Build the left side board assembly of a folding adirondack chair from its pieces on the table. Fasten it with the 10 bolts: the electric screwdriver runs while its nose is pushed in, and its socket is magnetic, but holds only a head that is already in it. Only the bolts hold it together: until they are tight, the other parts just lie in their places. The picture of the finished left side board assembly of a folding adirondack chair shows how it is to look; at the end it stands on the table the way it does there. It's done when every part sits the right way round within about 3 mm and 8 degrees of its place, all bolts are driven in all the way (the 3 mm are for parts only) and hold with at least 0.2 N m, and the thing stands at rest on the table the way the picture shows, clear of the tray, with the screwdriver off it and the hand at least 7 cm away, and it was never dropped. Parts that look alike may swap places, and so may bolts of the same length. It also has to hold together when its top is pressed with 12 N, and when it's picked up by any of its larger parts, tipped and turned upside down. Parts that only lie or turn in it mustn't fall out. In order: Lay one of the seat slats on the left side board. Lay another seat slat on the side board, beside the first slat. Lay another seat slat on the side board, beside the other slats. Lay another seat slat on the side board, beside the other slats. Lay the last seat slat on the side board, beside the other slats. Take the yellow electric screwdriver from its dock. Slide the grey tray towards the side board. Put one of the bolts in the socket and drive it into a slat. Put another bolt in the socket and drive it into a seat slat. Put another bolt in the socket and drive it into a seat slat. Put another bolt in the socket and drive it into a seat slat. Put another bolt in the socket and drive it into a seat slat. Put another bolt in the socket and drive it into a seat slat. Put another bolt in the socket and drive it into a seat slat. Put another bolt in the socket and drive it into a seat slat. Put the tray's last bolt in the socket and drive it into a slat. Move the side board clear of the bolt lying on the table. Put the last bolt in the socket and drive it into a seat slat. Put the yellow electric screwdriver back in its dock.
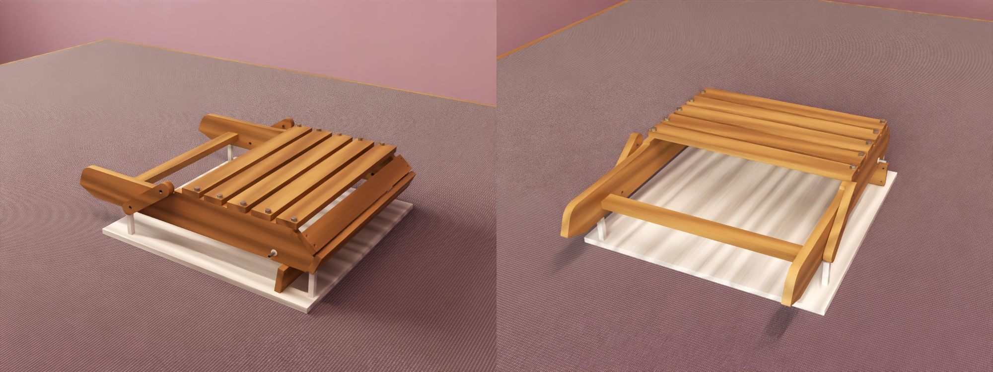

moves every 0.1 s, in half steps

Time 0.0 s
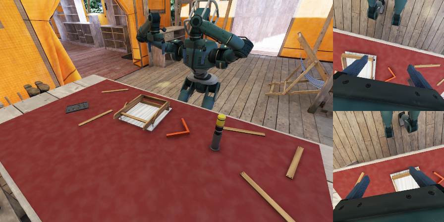C534 R484571536500600500584500445110e452551594 L545573486500600501584500446110e611553472

hold
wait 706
B502503500
B504506500
B506509500
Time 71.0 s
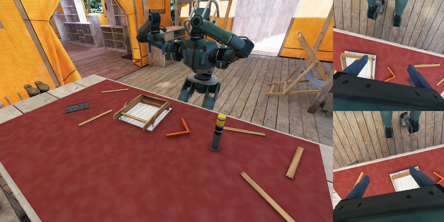C534 R485571534500600500584500445110e453551593 L546573484500600501584500446110e612553471

B508512500
B510516500
B512519500
B513521500
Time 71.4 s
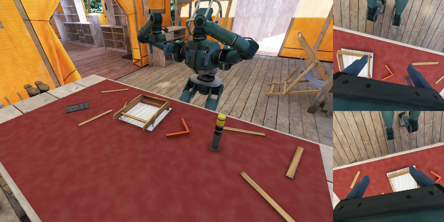C534 R488571526500600500584500445110e456551586 L549573477500600501584500446110e615553465

B515524500
B517527500
B519529500
B520532499
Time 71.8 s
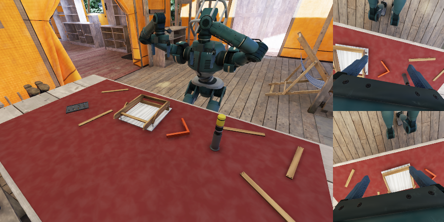C534 R494571514500600500584500445110e461551574 L555573464500600501584500446110e620553453

B521534499
B522535500
B524536500
B525538500
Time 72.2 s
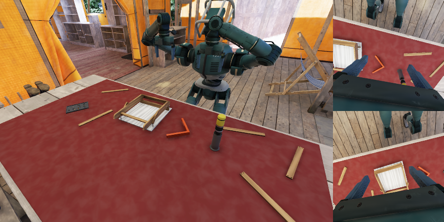C534 R501571498500600500583500445110e468551558 L562573448500600501584500446110e627553437

B525540500
B525540500
B526541499
B526541499
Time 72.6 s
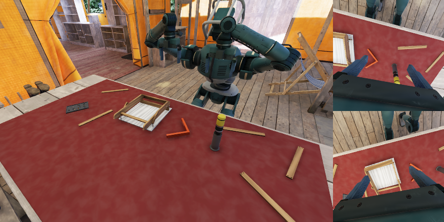C534 R509571480500600500583500445110e477551541 L570573430500600501584500446110e635553419

B526541500
B526541500
B526541500
B525540500
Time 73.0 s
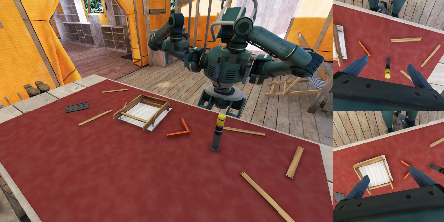C534 R518571462500600500583500445110e485551522 L578573412500600501584500446110e643553400

B524538500
B524537500
B523535500
B521534500
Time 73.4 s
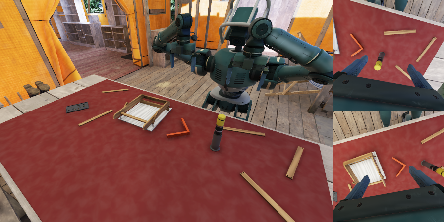C534 R525571445500600500583500445110e493551505 L586573395500600501584500446110e651553383

B520532499
B519530499
B518527500
B515524500
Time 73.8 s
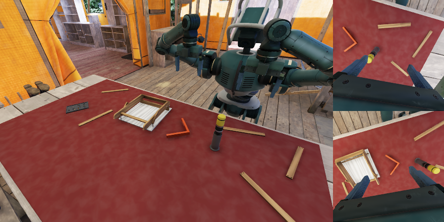C534 R531571432500600500583500445110e499551492 L591573382500600501584500446110e657553370

B513522500
B512519500
B511516500
B508512500
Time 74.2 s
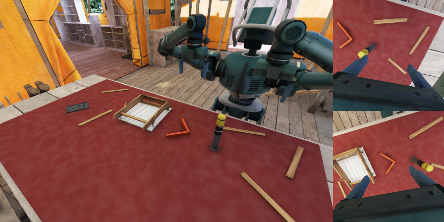C534 R535571424500600500583500445110e503551483 L595573374500600501584500446110e661553361

B506509500
B504506500
hold
hold
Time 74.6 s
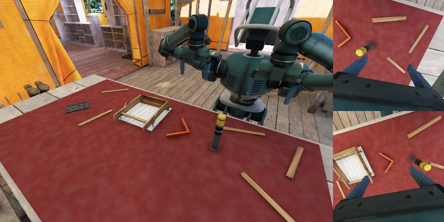C534 R536571421500600500583500445110e504551480 L596573371500600501584500446110e662553358

hold
hold
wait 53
R503502500500502500460
R511510499500506500460
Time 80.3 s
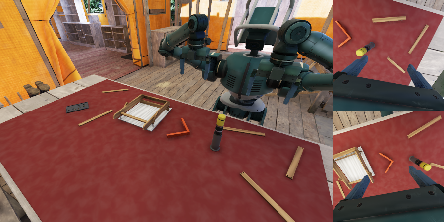C534 R536571422500600500583500444106e504551480 L596573372500600501584500446110e662553358

R524522497500512500460e505488504
R542538494500518500460e512474508
R558550494500526500460e516470503
R570564494500534500460
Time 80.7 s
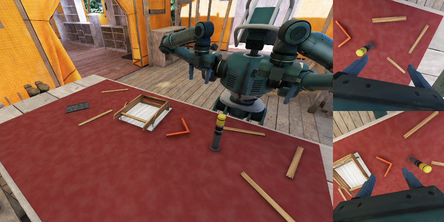C534 R544579421500600500575500434070e506547480 L596573372500600501584500446110e662553358

R576570494500538500466
R579572491500540500500e517486462
R578570488498540499500
R578570488498540499500e522496443
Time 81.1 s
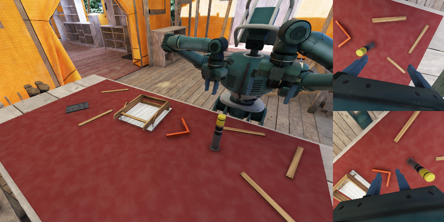C534 R560594419499600500553501416036e510544473 L596573372500600501584500446110e662553358

R578570488498538499500
R581570485498538499500
R580568484498538499500
R577568487500538500500
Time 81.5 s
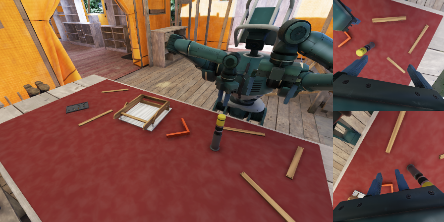C534 R577608416499600500528500404036e517543458 L596573372500600501584500446110e662553358

R576568488500538500500e558490431
R578572488498540499500
R583574486498540499500
R584576485498540499500
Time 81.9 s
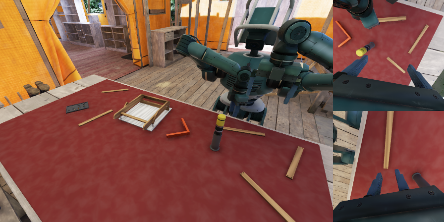C534 R593624413498600500500500400036e530542442 L596573372500600501584500446110e662553358

R581570485498538499500
R568560487498534499500
R553546490498526499500e561508465
R535530493498518499500
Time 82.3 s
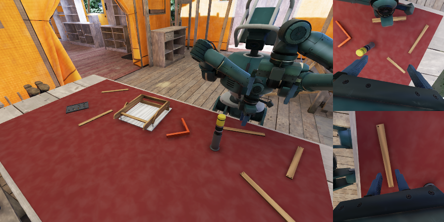C534 R607636411499600500476500403036e546545431 L596573372500600501584500446110e662553358

R521516497498512499500
hold
hold
hold
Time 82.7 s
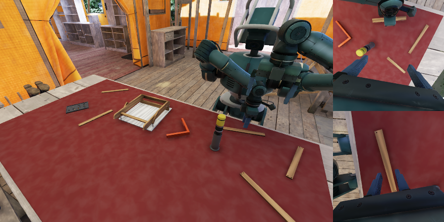C534 R610639410499600500471500404036e549545429 L596573372500600501584500446110e662553358

R500500500
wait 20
R500506500
R500516500
R500528503
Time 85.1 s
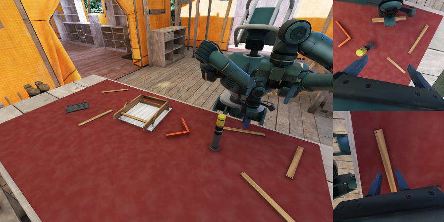C534 R610641410499600500471500404036e549546429 L596573372500600501584500446110e662553358

R500536503
R502538501
R503536500
R503530500
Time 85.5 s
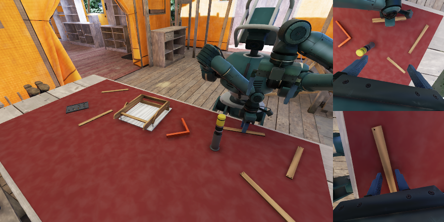C534 R611648410499600500471500404036e552549426 L596573372500600501584500446110e662553358

R500522500
R500514500
R500508500
R500504500
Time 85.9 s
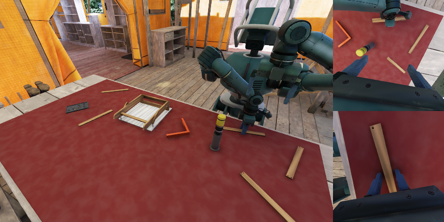C534 R611651410499600500471500404036e553551425 L596573372500600501584500446110e662553358

hold
hold
R500500500500500500493
hold
R500500500500500500493
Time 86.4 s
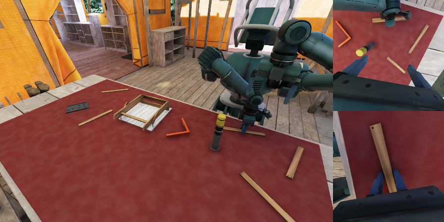C534 R611651410499600500471500404029e553551425 L596573372500600501584500446110e662553358

hold
R500500500500500500493
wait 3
R500500500500500500493
R500500500500500500504
hold
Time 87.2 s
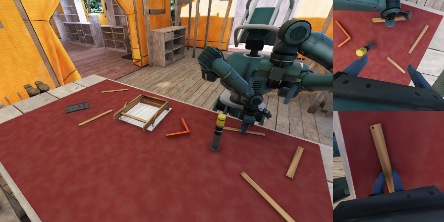C534 R611651410499600500471500404021e553551425 L596573372500600501584500446110e662553358

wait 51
R500498500
R500492500
R497482500501500498500
R493472502501502496500 Le503492503
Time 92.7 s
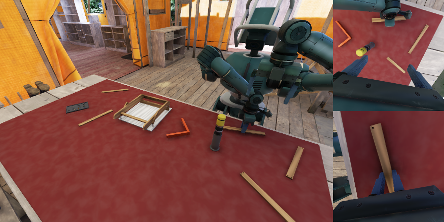C534 R610649411500600500471500404021e552550425 L596573372500600501584500446110e662553358

R486462504498506487500 L496504502500502503460e510488503
R474452506498514475500 L492514509499508510460e519490503
R458446509497522461500 L483528520500518518460e531498500
R443446512500528448500e346514600 L471544531498530530460
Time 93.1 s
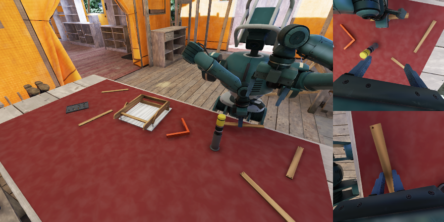C534 R604639412521598496461505408021e535548435 L594577374491600501578508438087e666552358

R433446514502530442500 L465556538496536539460
R429444513505532439500 L462560541495538543460e537548481
R427440512508530438500 L463554540493536539463
R424436512512528434500 L473540532493526530500
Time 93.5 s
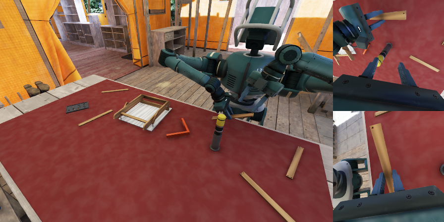C534 R589626415560579490449529419021e504561464 L586589383464593503555523420051e673560355

R422436512516526432500 L483526520496516520500
R419432512519524432500 L492510509
R419432512520520433500
R426438513519516437500 L500500500500500500500
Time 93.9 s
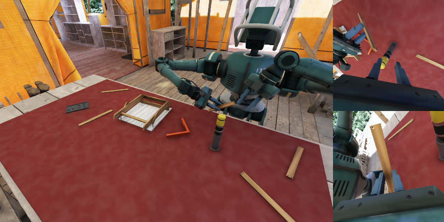C534 R572612418589544485459561433021e496580493 L585591385458591503550526417036e674564354

R438448511516510448500
R457462508513506464500
R473476504508502478500 L500500500
R489488501
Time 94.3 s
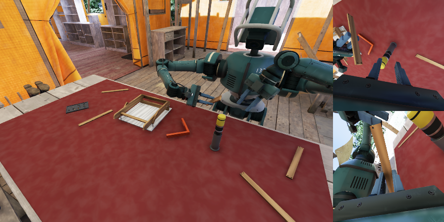C534 R564605420596523484472574439021e496584501 L585591385458591503550526417036e674564354

R497496500501500496500
hold
R500500500500500500500
hold
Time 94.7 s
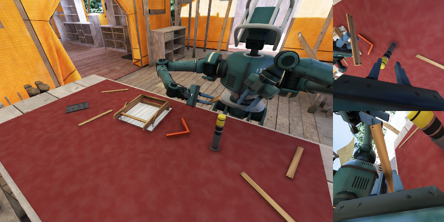C534 R564605420596522484473575439021e496585501 L585591385458591503550526417036e674564354

hold
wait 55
R499500502502500501500 L500502497
R490502505509502502500 L502506488503496497500
R480504512519504506500 L505514475505488494500
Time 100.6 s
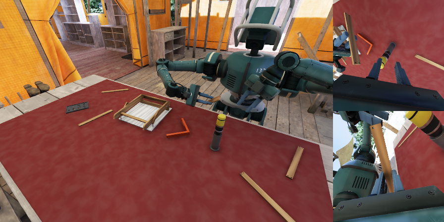C534 R563605421596524484471577443021e496584502 L585592383459591504552526419036e674564354

R465504520532508512500 L509528458509476492500
R451506529545514518500 L514540444512468489500
R437506541557520522500 L516548429514460486500
R427506546563524525500 L515552424516456485500
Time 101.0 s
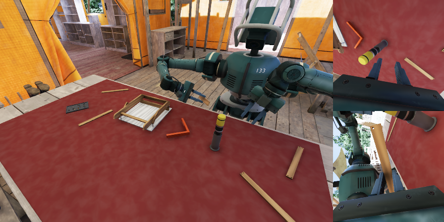C534 R552606428590541485456587476021e497581509 L588601370467594503572528436036e677568353

R423506547564530523500 L517558418516452485500
R423504545561532523500 L520558417513452485500
R426504544559534524500 L519558416511450483500
R427506543557538525500 L519558413511450483500e496512499
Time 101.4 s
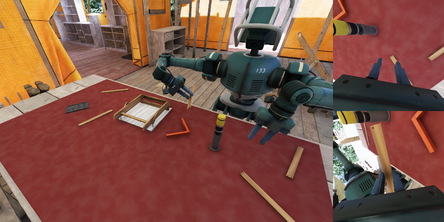C534 R536607437578561487443578526021e500580518 L591613353477597503592523469036e678572353

R424506543555542525500e511494528 L520558415510450485500
R420502545553546527500 L522554416507450485500
R419500546549548529500 L520554415506450484500
R417504545548550530500 L519558413504450483500
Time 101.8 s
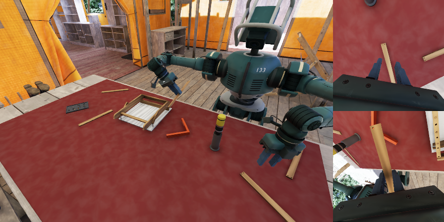C534 R520608447560579490447549569021e502579524 L595625335488599503599512505036e676574352

R417502545544554529500 L516554414503450484500
R421502546539556528500 L516548419502454486500
R423506547536558528500 L514542431500458487500
R420514548534558528500 L514536444499464489500
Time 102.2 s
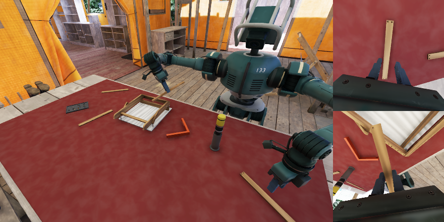C534 R504609456540592493476518595021e504580528 L598635319497600502593502537036e668578351

R420526545529560530500 L510528461498476493500
R420540545524560531500e512520523 L505516478498486496500
R419552546520562532500 L502508491
R420560545518562531500
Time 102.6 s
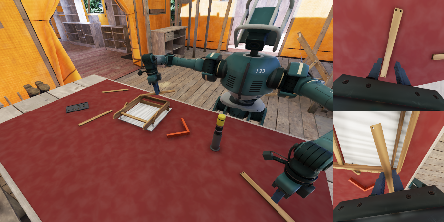C534 R487618466517599497518500598021e507584533 L599638314500600501589499545036e665580351

R432554540512556529500e516520524
R444546531508544525500
R463532521504530517500
R480518512502518510500
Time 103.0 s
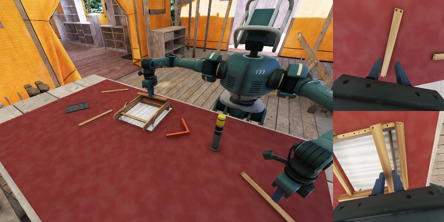C534 R476627472502600500546499589021e510587537 L599638314500600501589500545036e665581351

R492508506 L500500500
hold
R498500499
hold
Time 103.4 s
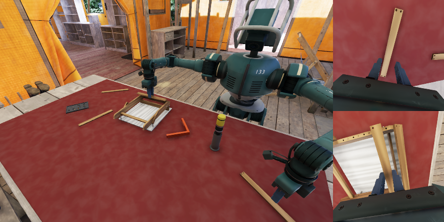C534 R476627473500600500548500588021e511587538 L599638314500600501589500545036e665581351

hold
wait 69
R500504500
R500508500501500498500
R498514499
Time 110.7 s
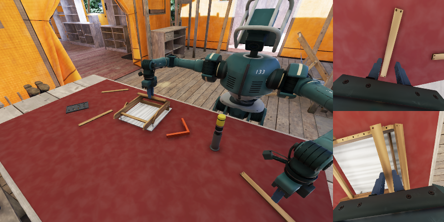C534 R476628473501600500547499588021e510587538 L599638314500600501589500545036e665581351

R497518497503500500500
R498518499
R500514500
R500510500
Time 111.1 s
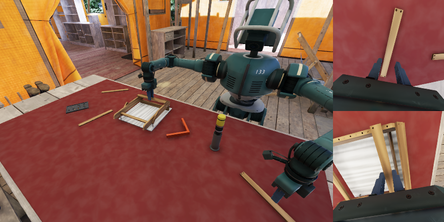C534 R475631472501600502547498588021e510587537 L599638314500600501589500545036e665581351

R500508500
R500506500
R500504500
R500504500
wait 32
R501504498500500497500
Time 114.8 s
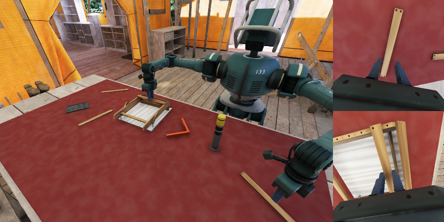C534 R475632472501600502547498588021e510587537 L599638314500600501589500545036e665581351

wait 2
R502504501
hold
R500504500500500497500
hold
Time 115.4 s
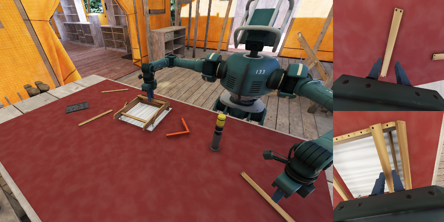C534 R475632472502600502547498588021e510587537 L599638314500600501589500545036e665581351

R500504497
R501504498498500499500
hold
hold
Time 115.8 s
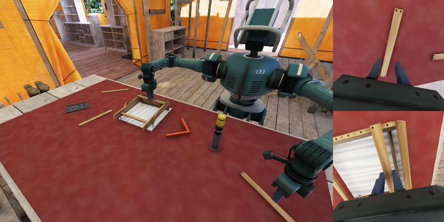C534 R475632472502600501547498588021e510587537 L599638315500600501589500545036e665581351

hold
R500504500500500497500
hold
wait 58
R500500500 L505500504500504500500
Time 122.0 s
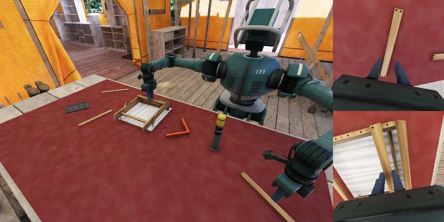C534 R475633472503600501547498588021e510587537 L599638314500600501589500545036e665581351

R500498500 L512500510500510500500
R503490505 L529500525500522500500
R507482514 L543500539500536500500
R510480519 L560500553502548501500
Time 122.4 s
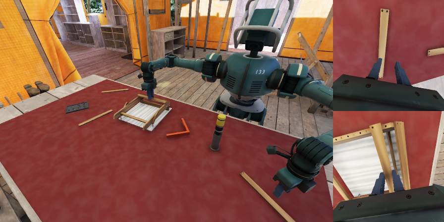C534 R476631473503600501547497588021e511587538 L605638319500600501595500531036e673581351

R512480523 L570500562502556501500
R512484523 L576502565501558498500
R510490519501500498500 L575504566501558498500
R507496511 L572504567501558498500
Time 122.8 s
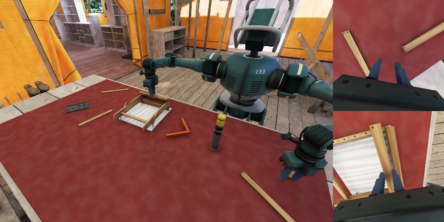C534 R478627478504600501547497588021e513588541 L620638332500600500600500491036e692581355

L573502565501560498500
L575500566501560498500
L576500568503560500500
L569500564503554500500
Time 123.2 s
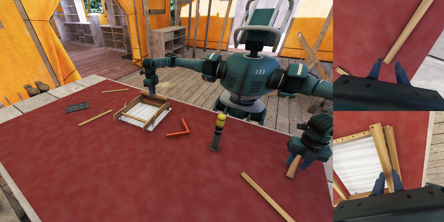C534 R479627478504600501547497588021e513588541 L636638346501600500586499450036e709583362

L557500554501546498500
L541500538501534498500
L527500523501522498500
L512502510
